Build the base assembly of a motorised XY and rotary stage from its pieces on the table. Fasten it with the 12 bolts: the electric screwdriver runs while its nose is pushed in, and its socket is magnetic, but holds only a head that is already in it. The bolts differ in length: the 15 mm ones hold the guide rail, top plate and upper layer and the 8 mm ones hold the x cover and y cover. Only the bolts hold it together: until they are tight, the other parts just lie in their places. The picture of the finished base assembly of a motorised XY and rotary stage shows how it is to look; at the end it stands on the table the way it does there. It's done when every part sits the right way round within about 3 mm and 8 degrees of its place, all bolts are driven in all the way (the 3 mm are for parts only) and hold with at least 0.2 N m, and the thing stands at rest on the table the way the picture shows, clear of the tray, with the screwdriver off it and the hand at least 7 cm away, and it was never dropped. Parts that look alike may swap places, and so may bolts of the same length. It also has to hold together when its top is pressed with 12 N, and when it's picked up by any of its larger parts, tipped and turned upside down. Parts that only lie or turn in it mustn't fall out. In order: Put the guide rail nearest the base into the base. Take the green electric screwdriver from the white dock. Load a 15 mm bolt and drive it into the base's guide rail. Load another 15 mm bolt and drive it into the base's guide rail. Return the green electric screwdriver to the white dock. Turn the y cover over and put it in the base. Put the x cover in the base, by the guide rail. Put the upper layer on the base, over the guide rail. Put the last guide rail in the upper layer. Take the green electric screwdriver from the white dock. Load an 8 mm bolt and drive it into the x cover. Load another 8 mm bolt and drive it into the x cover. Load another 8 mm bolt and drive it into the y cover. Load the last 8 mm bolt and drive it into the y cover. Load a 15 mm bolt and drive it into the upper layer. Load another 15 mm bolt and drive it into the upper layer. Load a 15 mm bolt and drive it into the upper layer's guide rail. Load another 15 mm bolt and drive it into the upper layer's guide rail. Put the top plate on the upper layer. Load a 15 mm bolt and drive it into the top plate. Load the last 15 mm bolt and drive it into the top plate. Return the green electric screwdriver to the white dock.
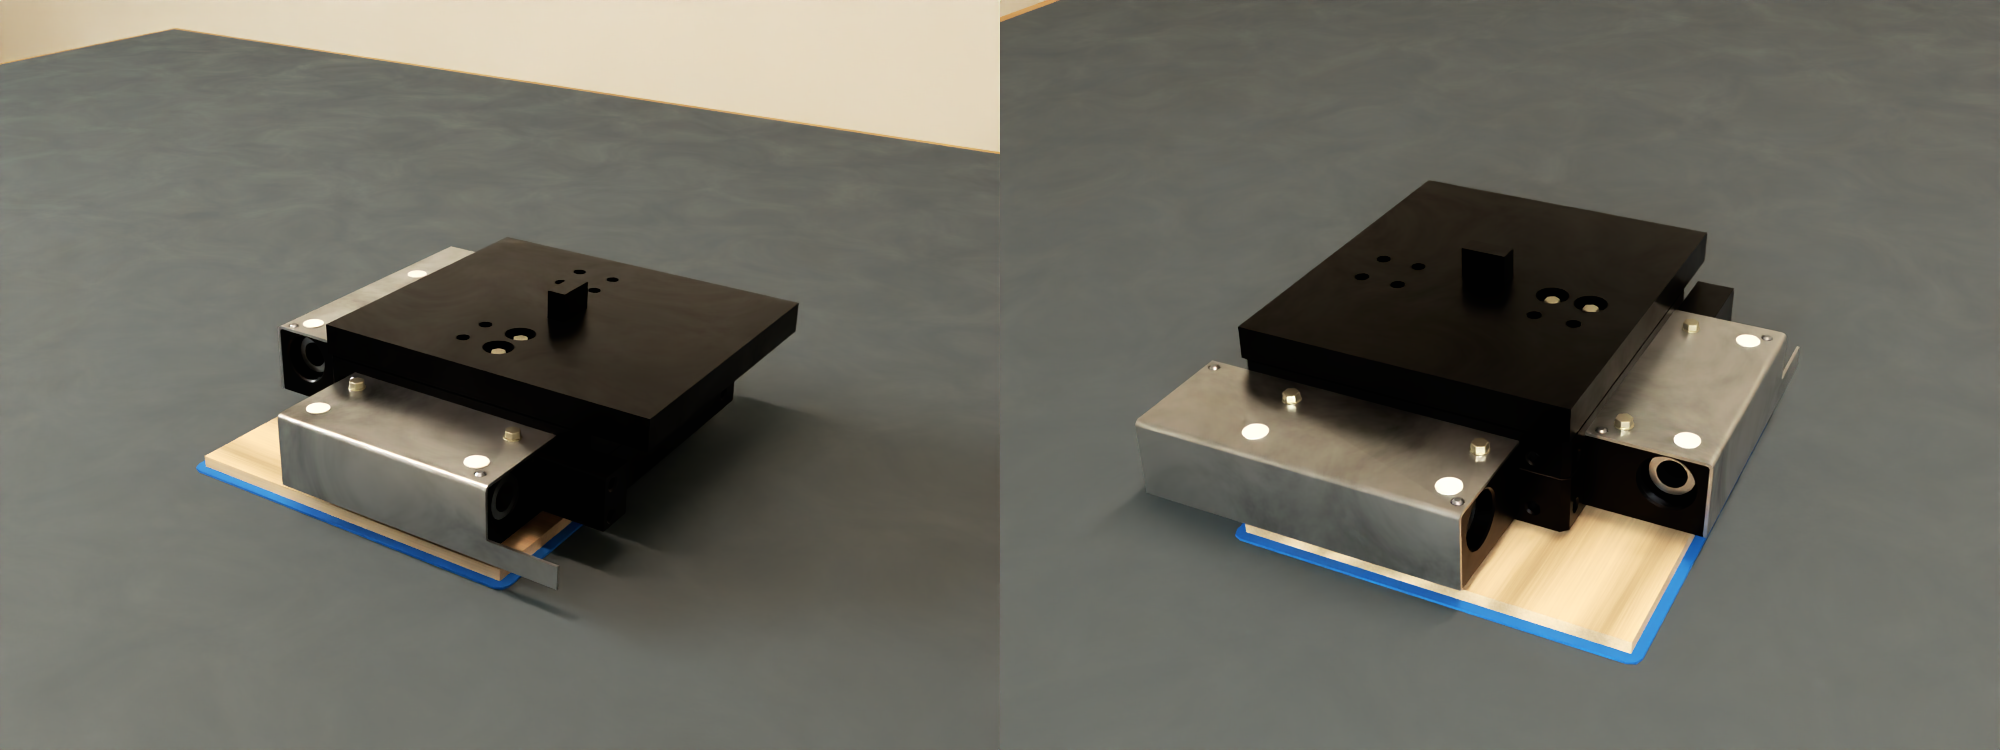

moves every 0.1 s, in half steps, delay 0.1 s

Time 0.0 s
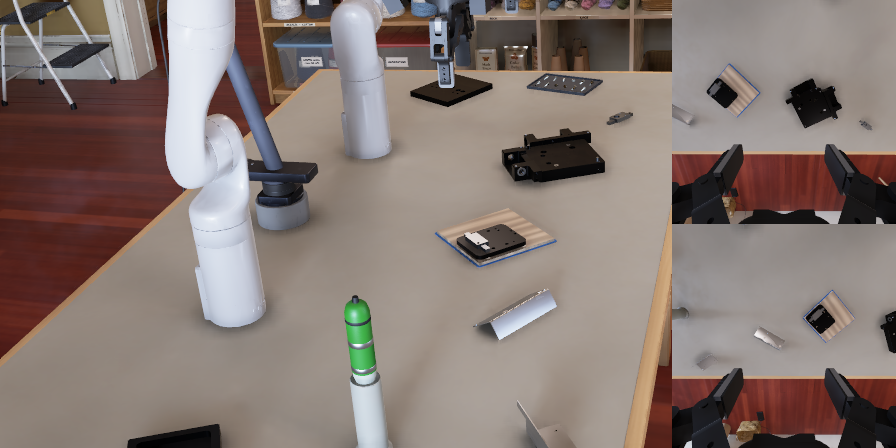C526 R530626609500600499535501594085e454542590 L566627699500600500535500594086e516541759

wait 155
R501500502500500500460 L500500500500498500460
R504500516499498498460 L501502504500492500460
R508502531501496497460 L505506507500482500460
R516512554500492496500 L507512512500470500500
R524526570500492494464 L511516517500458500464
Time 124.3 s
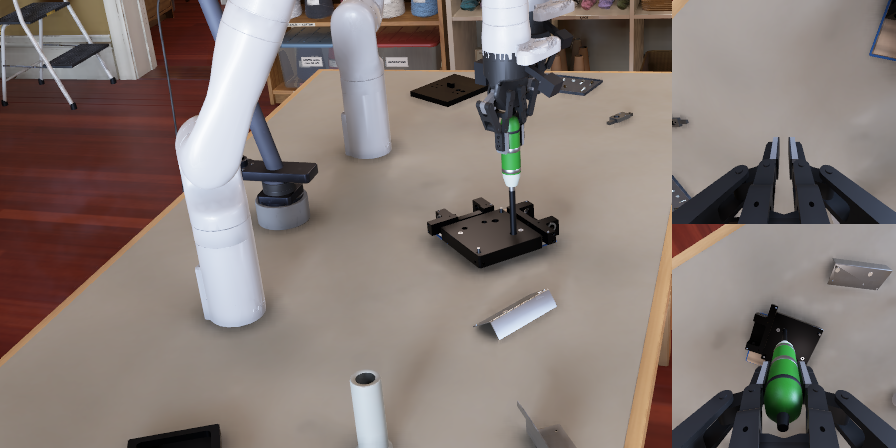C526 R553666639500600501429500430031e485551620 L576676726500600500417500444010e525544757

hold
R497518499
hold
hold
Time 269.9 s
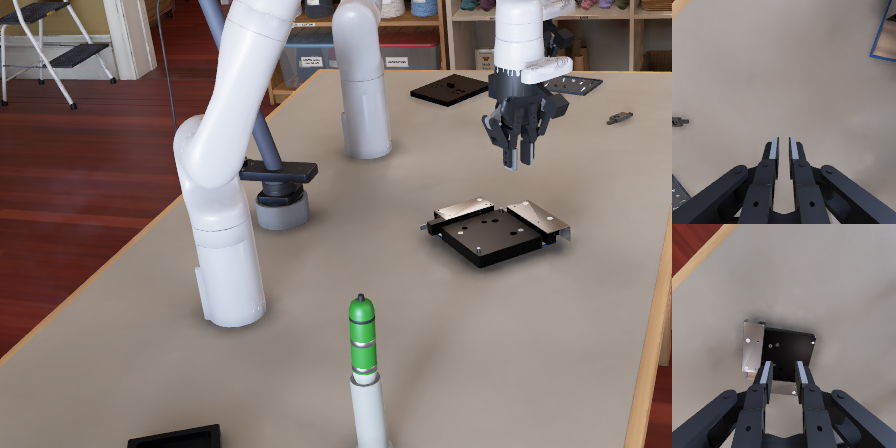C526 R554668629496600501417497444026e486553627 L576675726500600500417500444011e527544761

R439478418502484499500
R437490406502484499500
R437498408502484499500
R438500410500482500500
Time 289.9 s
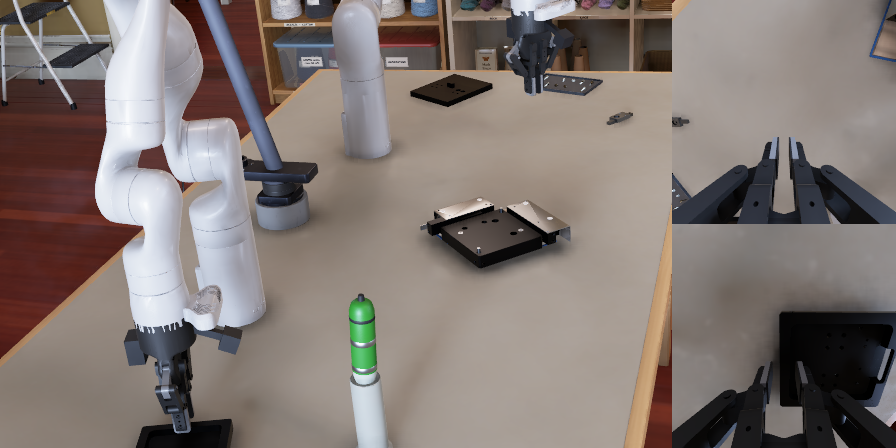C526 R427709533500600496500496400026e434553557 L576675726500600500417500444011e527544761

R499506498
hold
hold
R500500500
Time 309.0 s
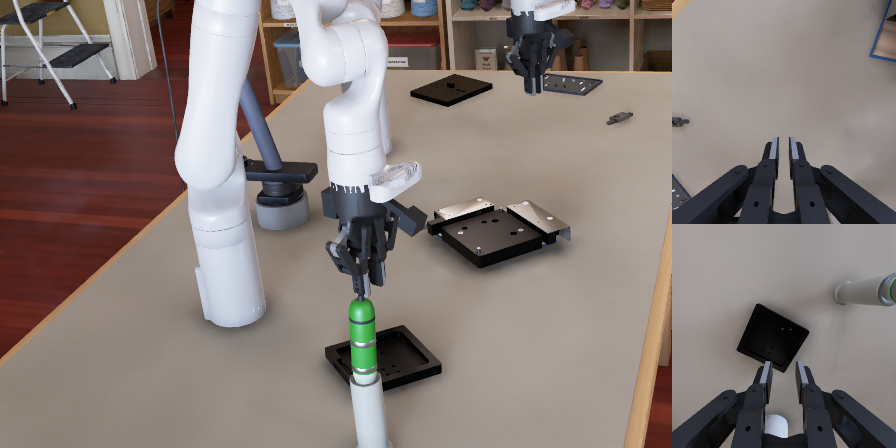C526 R493676555500600500442500419027e469544608 L576675726500600500417500444011e527544761

R512512510500446500500
R512512510501446502500
R511514513501446502500
R511514511500448500500e506502498
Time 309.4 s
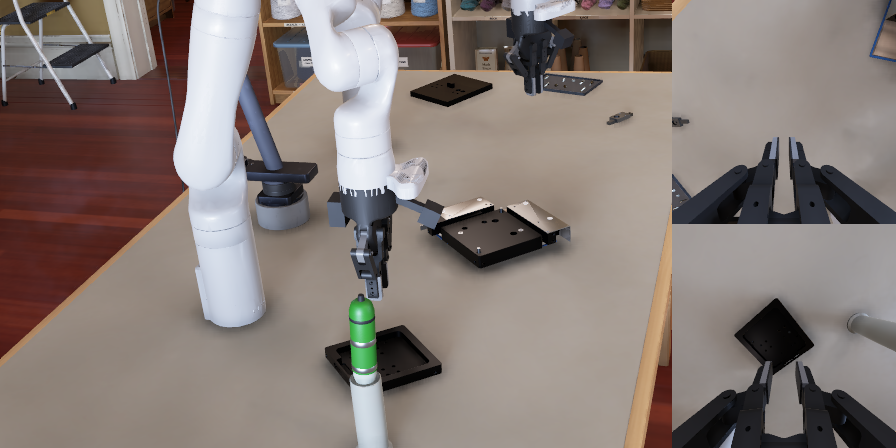C526 R496679557498600500483500402027e469544606 L576675726500600500417500444011e527544761

R511514511500448500500
R512512510500446500500
R510514509501446502500
R510514509501446502500
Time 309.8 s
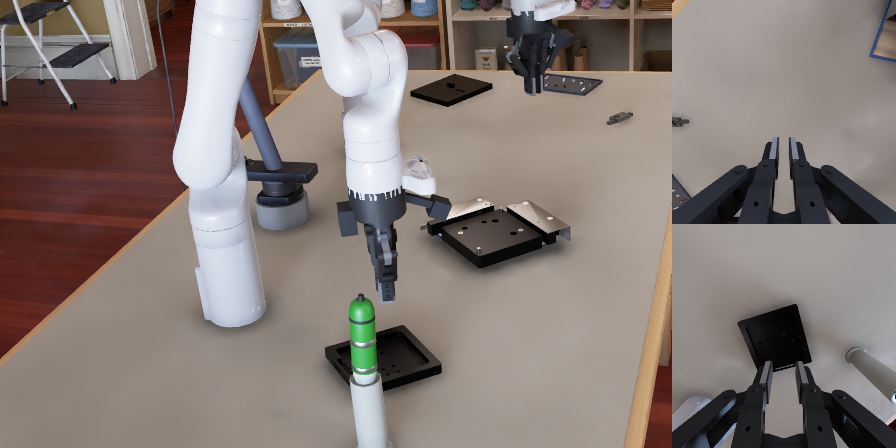C526 R498682559498600500517500401027e470544605 L576675726500600500417500444011e527544761

R512514510503446501500
R513514512502446499500
R511514511500448500500
R511514511501448502500
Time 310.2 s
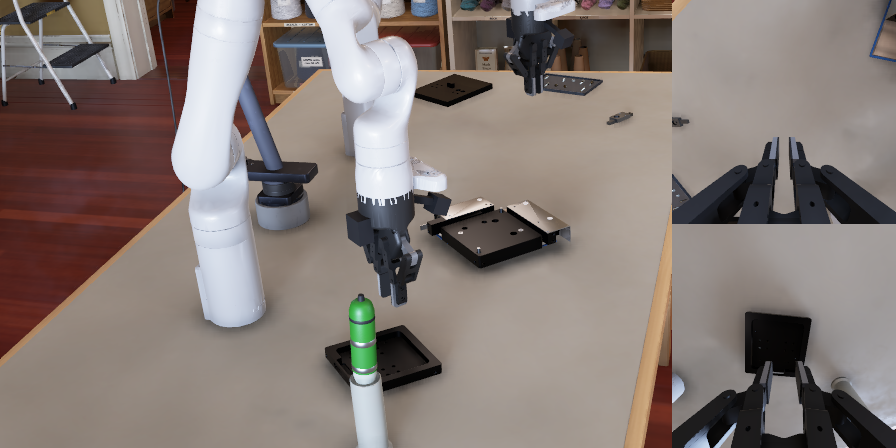C526 R501685562497600499557501418027e471545602 L576675726500600500417500444011e527544761

R509514512501446502500
R511514511503446501500
R511516511503446501500
R512516510503446501500e514506492
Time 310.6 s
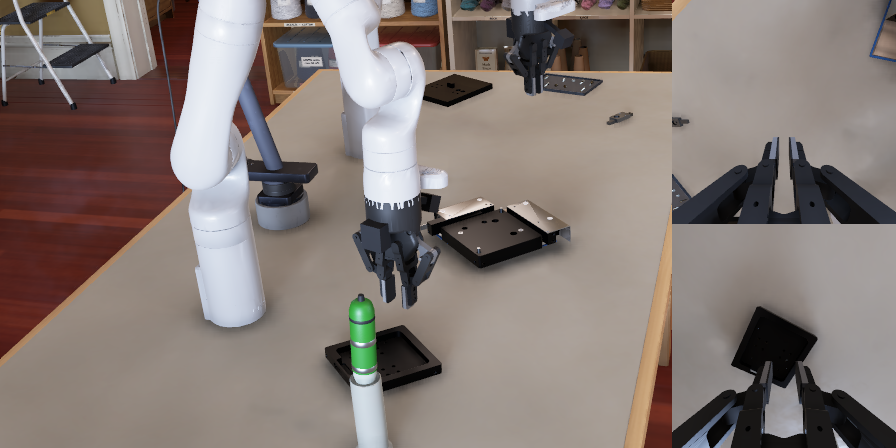C526 R503688564496600499584503446027e473546599 L576675726500600500417500444011e527544761

R510516509501446502500
R510516509500446500500
R510516509503448501500
R511516511503448501500
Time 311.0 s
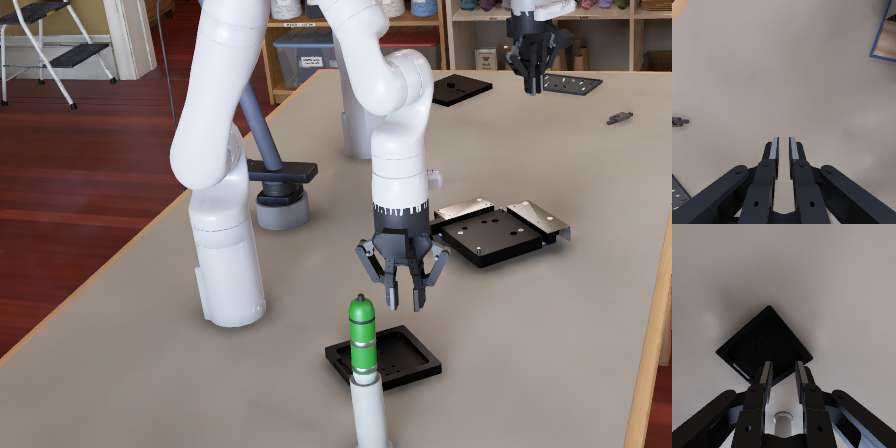C526 R505692566495600499598504483027e476547597 L576675726500600500417500444011e527544761

R512516508503446501500
R510516509503446501500
R511516507503448501500
R509518507501454502500
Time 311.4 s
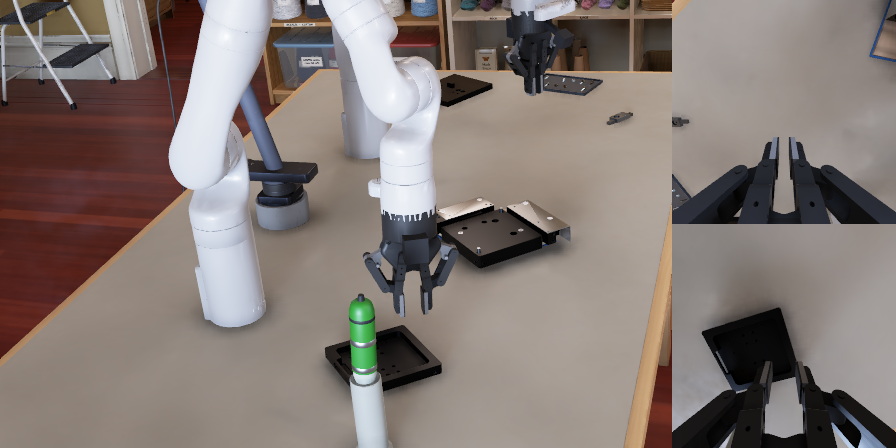C526 R507695567495600499598505517027e477548594 L576675726500600500417500444011e527544761

R507522506501462502500
R504522505500476500500
R501520502502488499500
R500514500502494499500
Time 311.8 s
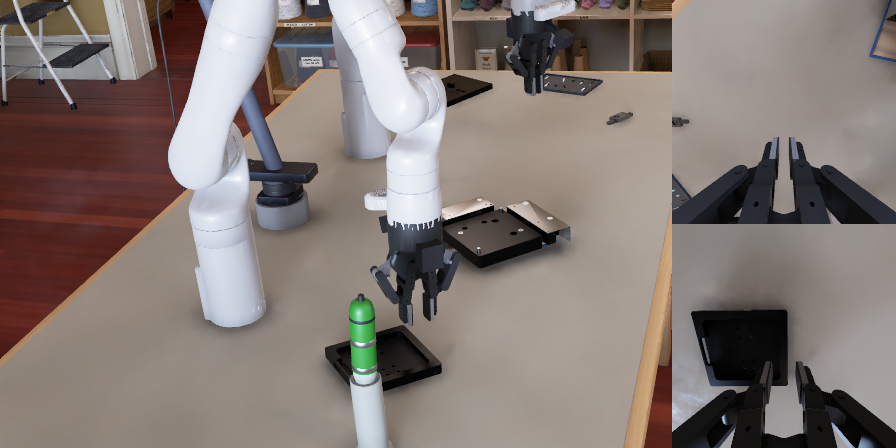C526 R508700568495600498591506540027e481550591 L576675726500600500417500444011e527544761

R500508500500498500500
hold
hold
hold
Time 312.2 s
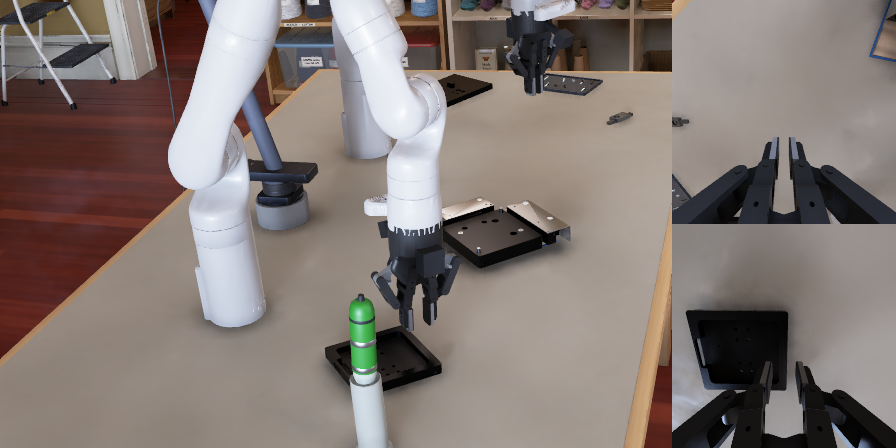C526 R508701569495600498591506541027e482551590 L576675726500600500417500444011e527544761

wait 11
R498504501
R498510501
R497520499
R497530499e527516492
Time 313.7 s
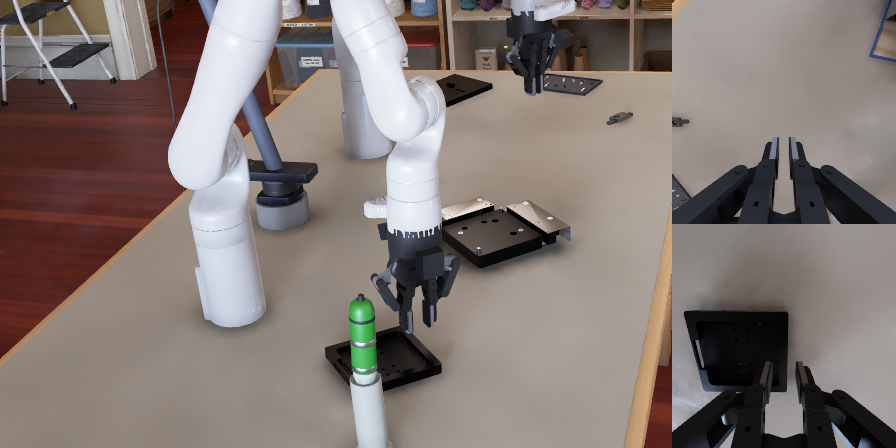C526 R508703568495600498591506541027e483552589 L576675726500600500417500444011e527544761

R497534499499502498500
R497532499
R497524499
R497518499
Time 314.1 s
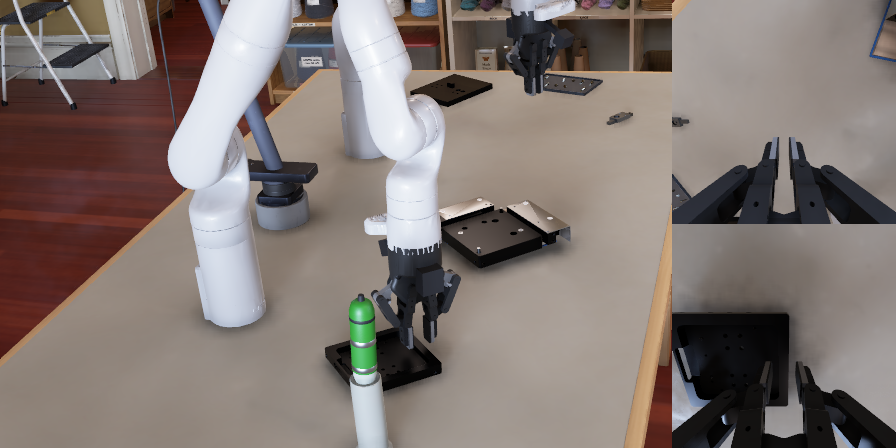C526 R507709568495600498591505540027e489556587 L576675726500600500417500444011e527544761

R500508500
R500504500
hold
hold
hold
